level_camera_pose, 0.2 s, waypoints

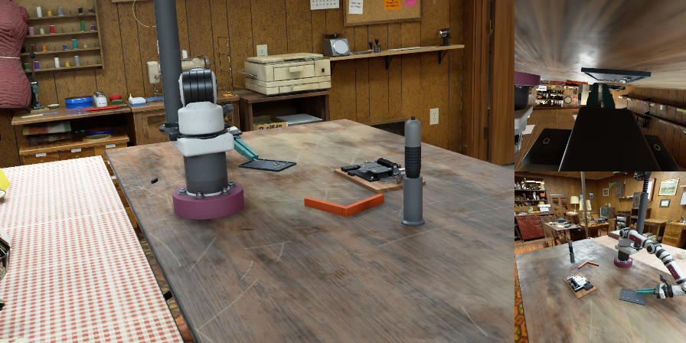R -43 418 1818, 63 43 -65, 72 1 69, 6. Camera 450, -2 25 97, 100 7 0
R489604705563543435572501569006

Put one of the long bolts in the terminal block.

R499599700553558438572507569006
